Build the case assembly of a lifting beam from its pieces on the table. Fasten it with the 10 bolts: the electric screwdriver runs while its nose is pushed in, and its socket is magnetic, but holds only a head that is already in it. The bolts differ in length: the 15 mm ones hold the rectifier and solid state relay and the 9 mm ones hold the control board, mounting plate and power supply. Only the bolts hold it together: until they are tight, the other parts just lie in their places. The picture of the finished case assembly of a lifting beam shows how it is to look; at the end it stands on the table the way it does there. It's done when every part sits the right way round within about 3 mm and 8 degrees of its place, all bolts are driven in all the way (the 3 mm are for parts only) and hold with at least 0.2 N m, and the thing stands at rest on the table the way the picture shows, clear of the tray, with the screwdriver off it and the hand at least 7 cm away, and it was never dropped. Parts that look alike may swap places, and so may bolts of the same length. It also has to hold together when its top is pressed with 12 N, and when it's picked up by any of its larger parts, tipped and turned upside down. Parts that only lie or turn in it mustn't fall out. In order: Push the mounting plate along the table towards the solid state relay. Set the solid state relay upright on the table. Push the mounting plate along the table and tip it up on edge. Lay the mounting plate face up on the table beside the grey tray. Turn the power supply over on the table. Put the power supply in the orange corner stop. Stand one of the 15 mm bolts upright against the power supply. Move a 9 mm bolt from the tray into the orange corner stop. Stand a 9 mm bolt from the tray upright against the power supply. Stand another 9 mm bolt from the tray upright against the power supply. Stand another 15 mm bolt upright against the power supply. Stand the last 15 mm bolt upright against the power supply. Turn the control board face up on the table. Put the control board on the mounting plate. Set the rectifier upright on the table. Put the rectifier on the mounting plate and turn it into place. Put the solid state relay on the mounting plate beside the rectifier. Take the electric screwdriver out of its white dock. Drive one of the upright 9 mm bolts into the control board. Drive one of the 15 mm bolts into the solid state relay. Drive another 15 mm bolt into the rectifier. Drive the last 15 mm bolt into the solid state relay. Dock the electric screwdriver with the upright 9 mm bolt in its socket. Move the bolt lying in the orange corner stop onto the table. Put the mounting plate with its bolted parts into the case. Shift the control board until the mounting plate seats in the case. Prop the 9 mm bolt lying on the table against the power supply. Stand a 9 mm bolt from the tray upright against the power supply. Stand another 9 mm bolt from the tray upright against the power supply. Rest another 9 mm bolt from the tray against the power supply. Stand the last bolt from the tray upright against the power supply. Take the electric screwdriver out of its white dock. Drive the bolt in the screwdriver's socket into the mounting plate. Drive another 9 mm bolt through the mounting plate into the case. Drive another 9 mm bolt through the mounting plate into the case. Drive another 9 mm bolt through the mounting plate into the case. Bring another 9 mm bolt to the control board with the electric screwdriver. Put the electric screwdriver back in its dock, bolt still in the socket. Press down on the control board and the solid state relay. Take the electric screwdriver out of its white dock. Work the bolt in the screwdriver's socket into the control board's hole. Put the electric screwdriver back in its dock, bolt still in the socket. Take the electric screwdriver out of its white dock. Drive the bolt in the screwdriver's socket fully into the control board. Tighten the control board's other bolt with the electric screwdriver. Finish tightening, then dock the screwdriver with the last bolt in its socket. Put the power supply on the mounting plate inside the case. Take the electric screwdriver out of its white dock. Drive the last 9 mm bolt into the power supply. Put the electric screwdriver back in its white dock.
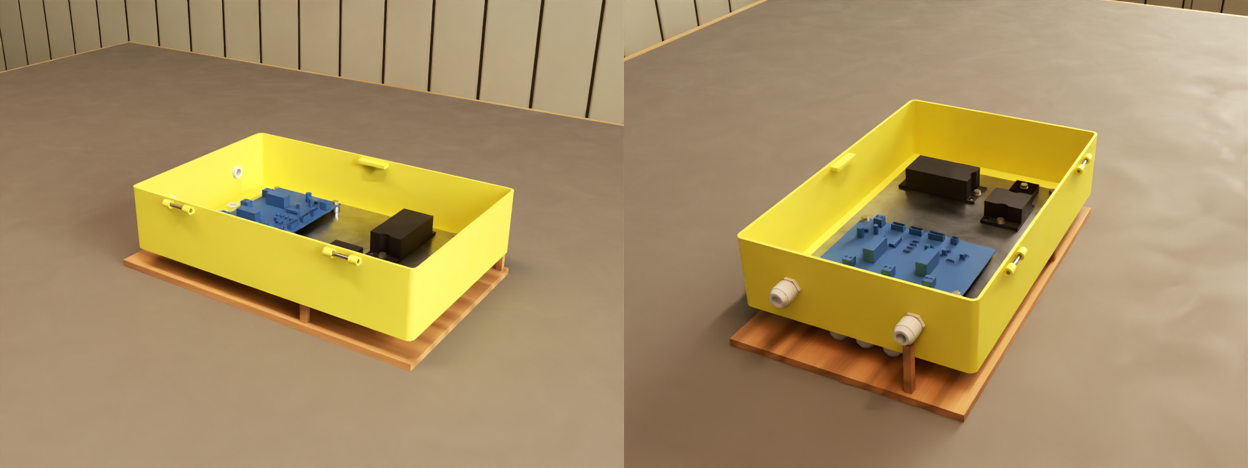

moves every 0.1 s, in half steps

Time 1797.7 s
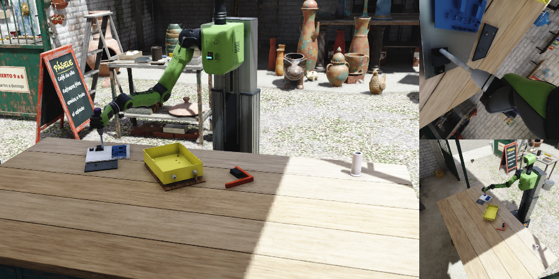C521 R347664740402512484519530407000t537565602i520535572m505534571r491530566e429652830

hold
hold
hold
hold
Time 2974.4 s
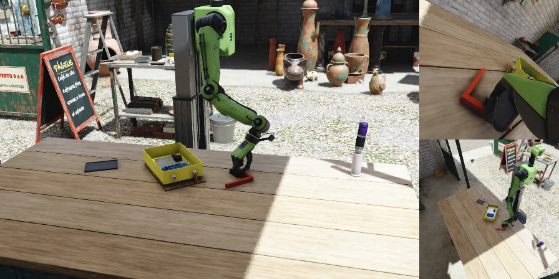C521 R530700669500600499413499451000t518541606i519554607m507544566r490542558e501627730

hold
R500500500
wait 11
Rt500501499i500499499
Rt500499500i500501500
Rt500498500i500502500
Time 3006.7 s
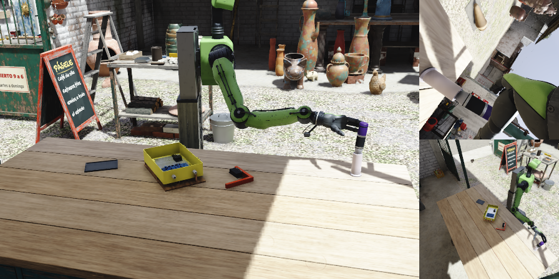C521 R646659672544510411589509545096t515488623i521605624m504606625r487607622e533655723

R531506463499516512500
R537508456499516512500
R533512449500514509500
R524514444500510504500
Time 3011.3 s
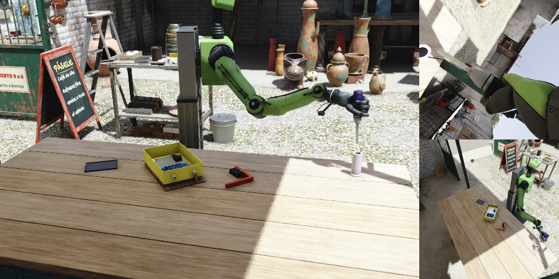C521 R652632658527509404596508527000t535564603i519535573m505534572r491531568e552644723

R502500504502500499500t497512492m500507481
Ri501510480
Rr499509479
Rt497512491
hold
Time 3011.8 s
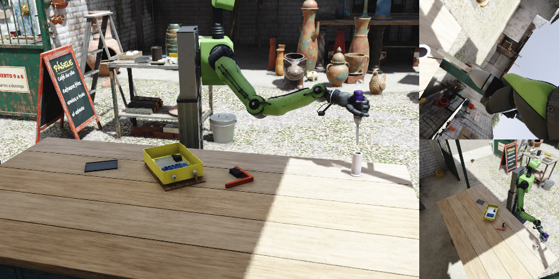C521 R653632658527509404596507527000t535564603i519535573m505534572r491531568e552644723

Ri501510480
hold
Rr500509478
hold
Rt497512493
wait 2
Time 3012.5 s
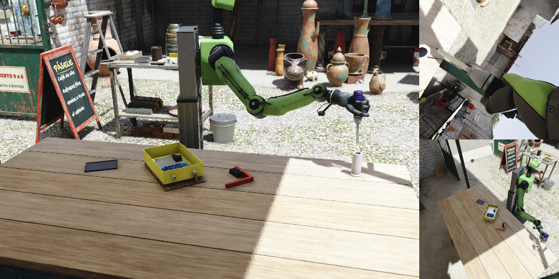C521 R653632658527509404596507527000t535564603i519535573m505534572r491530568e552644723

Rt497512492
hold
hold
hold
Rt497512491
hold
Rm500507481r499509479
Ri502509480
hold
hold
hold
Rt497511493
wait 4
Rt497511493
hold
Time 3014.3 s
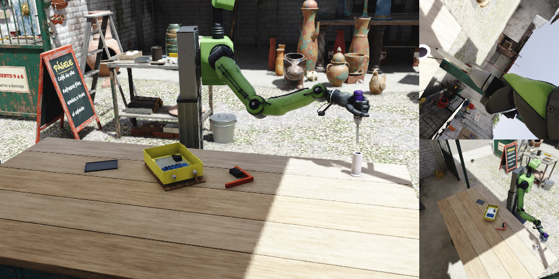C521 R653632658527509404596507527000t535564602i520535573m505534572r491530568e552644723

Ri501509479
hold
hold
hold
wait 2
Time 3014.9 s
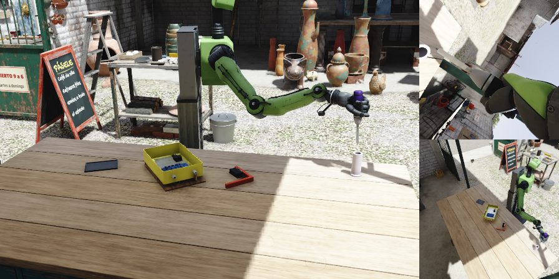C521 R653632658527509404596507527000t535564603i519535573m505534572r491530568e552644723

Rt497510493
hold
Rt498510493
hold
Rt498510494
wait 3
Ri501510480r500509479
hold
hold
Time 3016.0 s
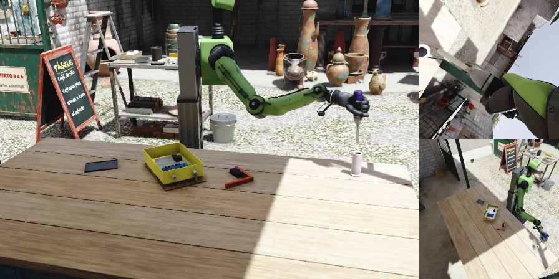C521 R653632658527509404596507527000t536564603i519534573m505534572r491530568e552644723

hold
Rt498510494
hold
hold
hold
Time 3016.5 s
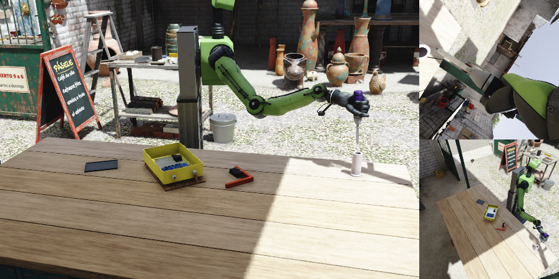C521 R653632658527509404596507527000t536564603i519534573m506534572r491530568e552644723

hold
hold
Rm500508482
Rr499509480
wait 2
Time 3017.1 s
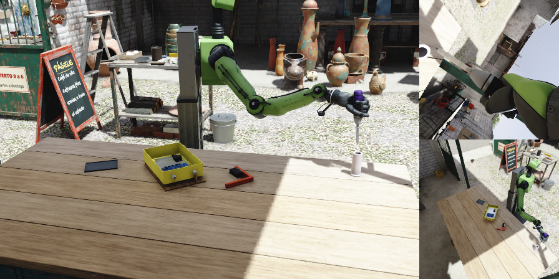C521 R653632658527509404596507527000t536564603i519534573m506534572r491530568e552644723

hold
hold
hold
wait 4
Ri502510481
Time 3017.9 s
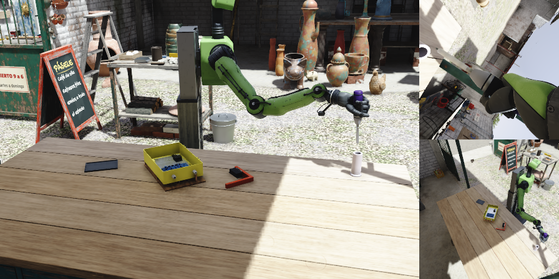C521 R653632658527509404596507527000t536564603i520534573m506534572r491530568e552644723

hold
hold
Rt498510493
hold
Ri501510481
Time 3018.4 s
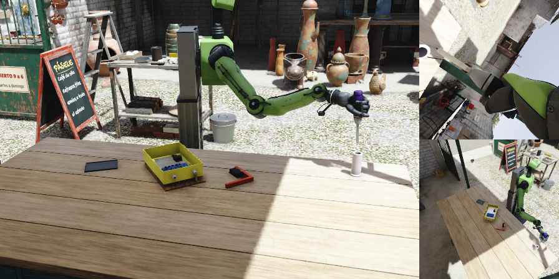C521 R653632658527509404596507527000t537564602i520534573m506534572r491530568e552644723

hold
R500498504
R500492504
R500486504501502502500
R500478504
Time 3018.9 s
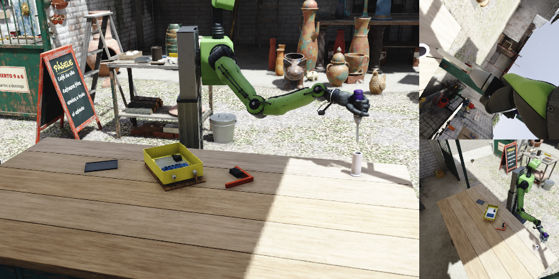C521 R652631658526509404596507527000t537564602i520534573m506534572r491530568e552643723

R500474504503502501500
R500472504502502499500
R500472504502502499500m499508482
R500482504
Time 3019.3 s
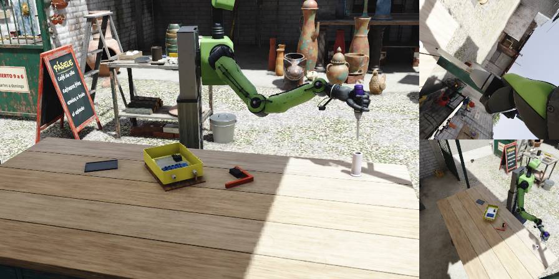C521 R652626658525509404596507525000t537564602i520534573m505534572r491530568e553641723

hold
hold
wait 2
Rm500508482 B500500499
R491498495501502502500 B500500489
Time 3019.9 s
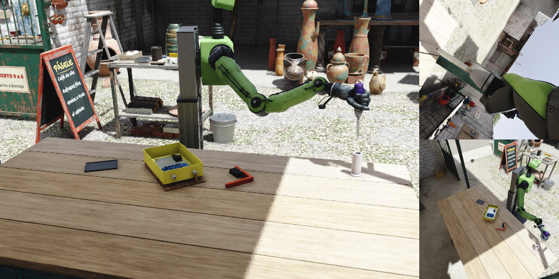C521 R652625658524509403597507525000t537564602i520534573m505534572r491530568e554641722

R468498475501506502500 B500500472
R436500448502512499500 B500500453
R414502435502514499500 B500500443
R421502449500512500500 B500500442
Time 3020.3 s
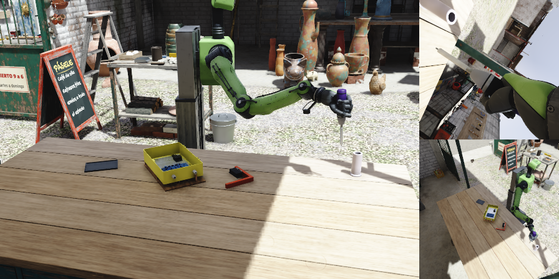C521 R620625633506509401600507506000t537564602i520534573m505534572r491530568e532639711

R460500481 B500500451
R515498513503498501500r500510480 B500500468
R569496538503492501500
R598498553503486501500 B495500499
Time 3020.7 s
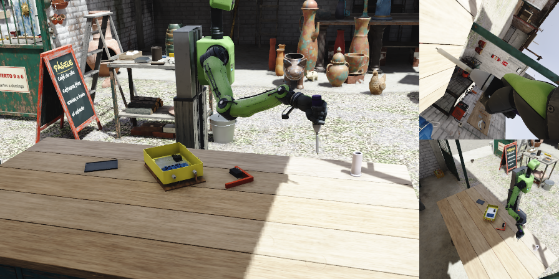C521 R599625622496509400600507496000t537564602i520534572m505534572r491530568e520639708

R592496549503486501500t497510495i500511481 B488500502
R552494535502492499500 B480500500
R517492518502496499500 B473500500
B466500499
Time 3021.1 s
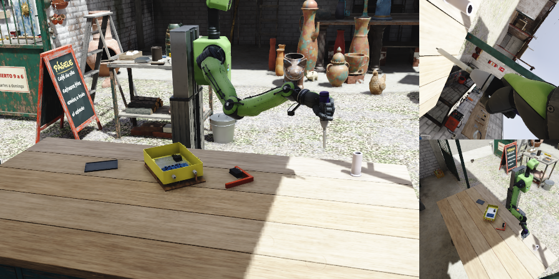C521 R605625631502509400600508503000t536564603i519534572m505534572r491530568e523641714

R505500506502498499500 B459500500
Rt497510493r499510480 B452500500
R502498508i501511482 B446500500
Rm500508483 B441500500
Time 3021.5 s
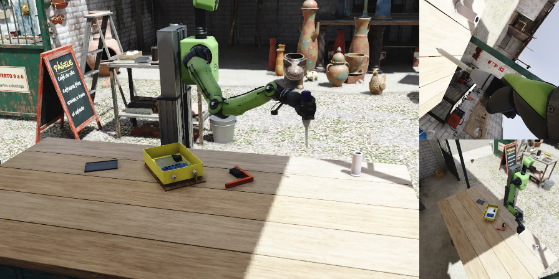C521 R588625636503509400600508504000t536564603i519535573m505534572r491530568e505641720

B437500500
B433500500
B429500499
R499498503i502510482 B426500499
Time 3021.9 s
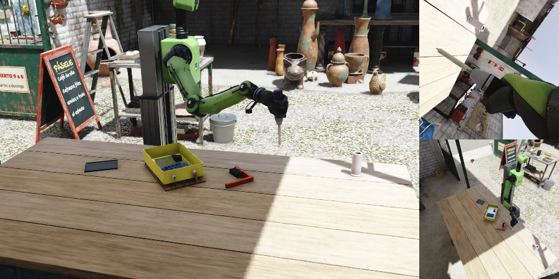C521 R562625644503510400600508504000t536564603i519535573m505534572r491530568e479641727

B425500499
R500498504 B424500500
B424500500
B425500500
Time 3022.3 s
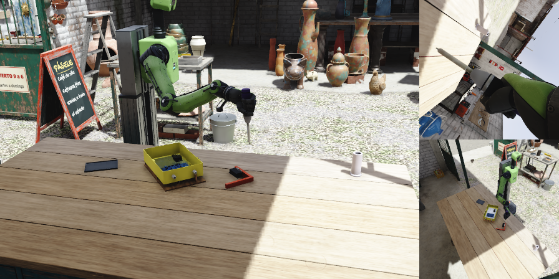C521 R531625652503509400600508504000t536564603i520535573m506534572r491530568e448641736

B426500500
Rt498510494 B428500500
B432500500
B436500499
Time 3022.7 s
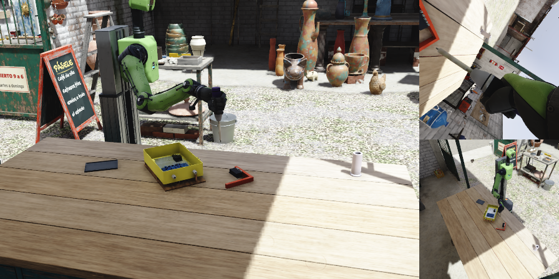C521 R502625660503509400600507504000t536564603i520535573m506534572r491530568e420641744

B440500500
B444500500
B450500500
B457500499
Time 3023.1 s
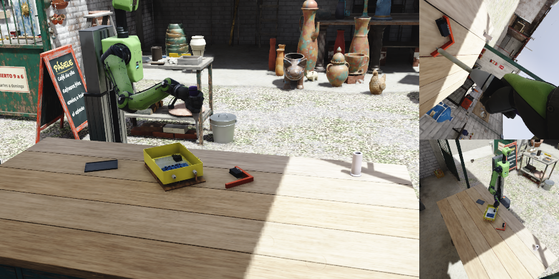C521 R479625666503509400600507503000t537564603i520535573m506534572r491530568e397641750

Rt498510493 B464500500
B471500500
B478500500
B485500500
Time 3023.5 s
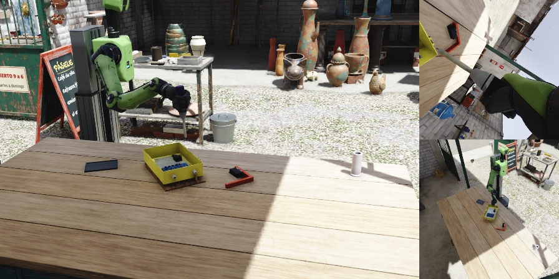C521 R467625670503509400600507503000t537565602i520534573m506534572r491530568e385641754

hold
R499500498 B498500493
R484500490503504501500t497510494r499510481 B500500483
R459500479502508499500 B500500476
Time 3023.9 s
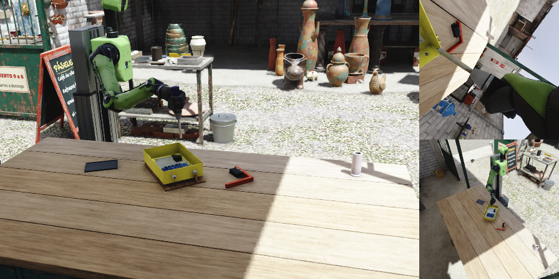C521 R460625667499510400600508500000t537565602i520534573m506534572r491530568e379641753

R459498484 B501500482
R494500501500500500500
R538500520501494502500i501511482
R550500527503494501500
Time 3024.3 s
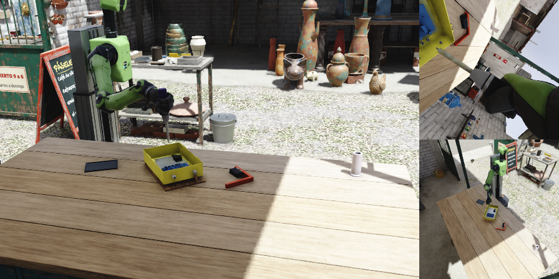C521 R451625662496509401600508496000t537565602i520534573m506534572r491530568e374641751

R531496519
R509496509502498499500
R502498504
hold
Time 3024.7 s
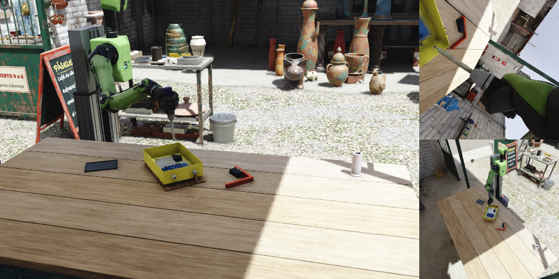C521 R455625664497510400600507498000t537565602i519535573m506534572r491530568e377641752

hold
hold
hold
R498498501
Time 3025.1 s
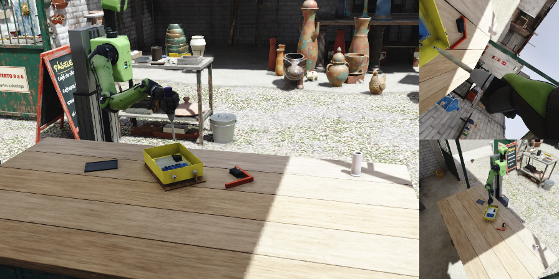C521 R455625664498510400600507498000t537565602i519535573m506534572r491530568e377641752

Rm499508483
hold
R505498511
R511498528501496502500t497510494
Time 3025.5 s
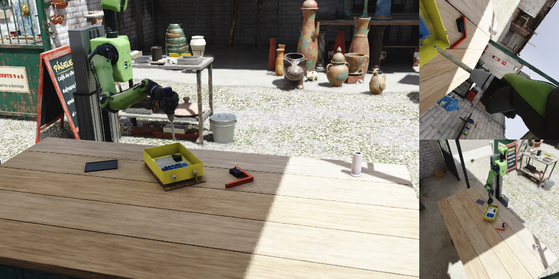C521 R455625665497509400600507498000t537565602i519535573m505534572r491530568e377641752

R517500550502494504500
R519504568503492505500m500508483
R518510580505492506500
R513522589507490506500
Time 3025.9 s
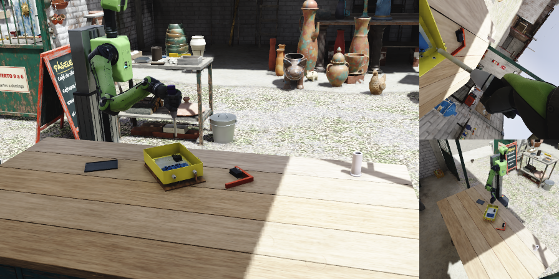C521 R458626677502510401599511503000t536564603i519535573m505534572r491530568e375646755

R509534589506490504500
R505550582506488504500
R502560565506488504500t497510493
R502568546505488502500
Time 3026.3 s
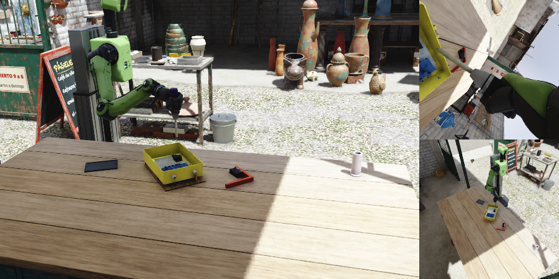C521 R459635693510513401598513511000t536565603i519535573m505534572r491530568e369653759

R503566525504490500500
R504560514503492501500
R503550507503492501500
R503538507
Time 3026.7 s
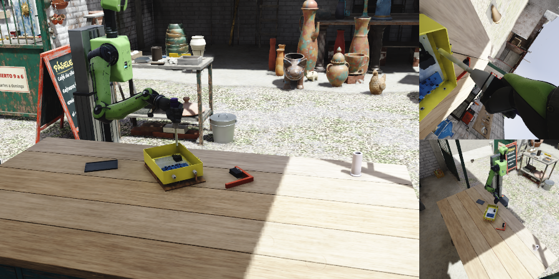C521 R460647696516514402598513518000t536565602i519535573m505534572r491530568e364657761

R503530505503496501500
R503522505503496501500
R503516505
R501508506
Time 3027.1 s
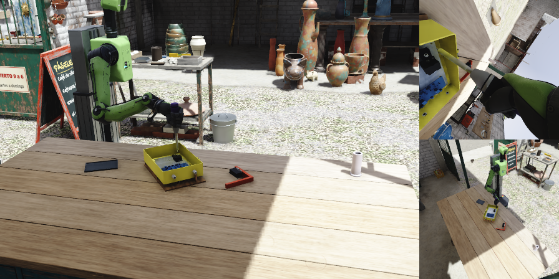C521 R460652696518515403597513520000t536565602i519535573m505534572r491530568e363659762

hold
Rt497509494
hold
hold
Rt498509495
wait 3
Rm500508483
hold
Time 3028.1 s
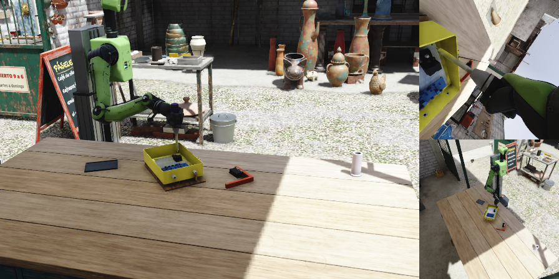C521 R460652696518515403597514520000t536564603i519535573m505534572r491530568e363659762

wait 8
Ri502510482
hold
Rt497510493
hold
hold
hold
hold
hold
hold
hold
Rt498509495
hold
hold
hold
hold
hold
hold
hold
Ri501511482r498510481
hold
hold
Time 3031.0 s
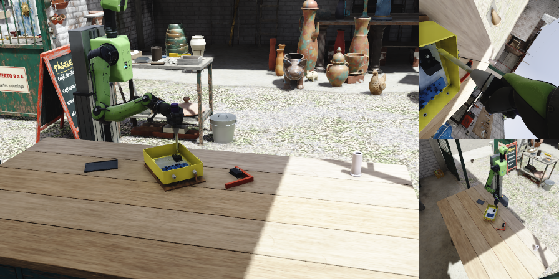C521 R460652696518515403597514520000t537564603i519534573m505534572r491530567e363659762

Rr499510481
hold
Rt497510493
Rm500508484
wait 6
Rt497509495
Rr500510481
R503504505500498500500
R504506505
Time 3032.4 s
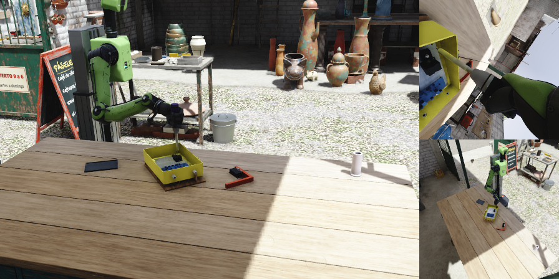C521 R460652696518514403597514520000t536565603i519535573m506534572r491530568e363659762

R504508505501498502500
R503506505
R501508506502498499500i502511482m500508483
R501510506502498499500
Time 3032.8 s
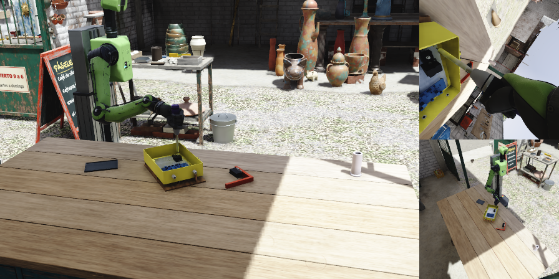C521 R461654696519514403597514521000t536565603i520535573m506534572r491530568e363659763

R500510504r499510481
R501508506
hold
Rt497510494
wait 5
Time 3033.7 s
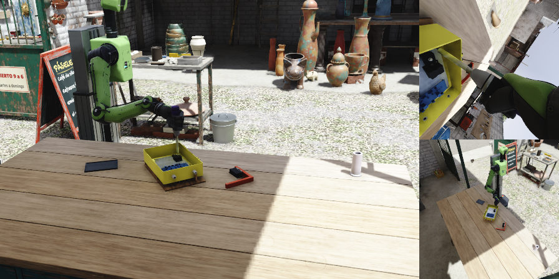C521 R461655696520514403597514522000t536564603i520535573m506534572r491530568e363660763

hold
Rt497510493
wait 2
R500502504
hold
R500504504t498509494
R500504504
R500504504500498500500m499508483
R500504504
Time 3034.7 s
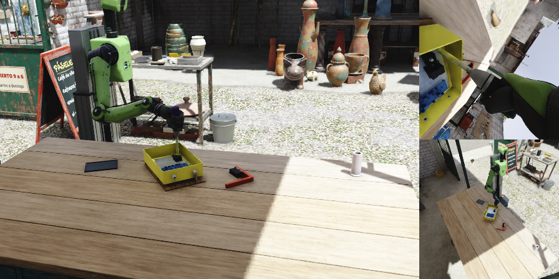C521 R461656696520514403597514522000t537565602i520534573m505534572r491530568e363660763

R500504504
R502504504503500501500
Rm500508483
R500502504
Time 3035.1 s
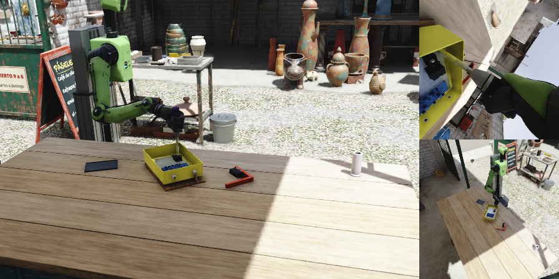C521 R461657696520514403597514522000t537565602i520534573m505534572r491530568e363660764

hold
hold
hold
hold
hold
Rt497509495
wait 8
R500502504r498510481
R499504503
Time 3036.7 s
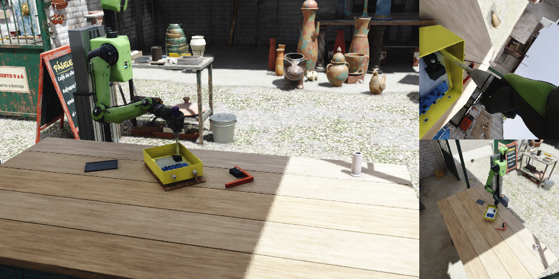C521 R461657696520514403597514522000t537565603i520534573m505534572r491530568e363660764

R501506502
R500506500r499510481
R499508498
R500508496
